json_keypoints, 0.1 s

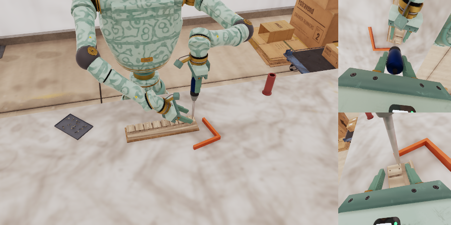R 472 124 804, 0 81 -59, 100 0 -1, 56. L 487 146 980, 0 0 -100, -100 -1 0, 37. Base. Camera 1365 -165 1711, -71 16 -69, 22 98 0
{"right": {"points": [472.8, 27.3, 874.7, 434.3, 124.2, 804.1, 510.4, 124.3, 803.7]}, "left": {"points": [487.8, 146.4, 1099.7, 458.8, 145.9, 979.8, 515.8, 146.2, 979.6]}, "base": [0.0, 0.0, 0.000]}

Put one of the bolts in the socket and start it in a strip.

{"right": {"points": [471.9, 28.2, 873.6, 436.4, 125.1, 803.0, 506.5, 125.2, 802.7]}, "left": {"points": [487.3, 146.1, 1100.5, 463.4, 145.6, 980.6, 510.4, 145.8, 980.4]}}
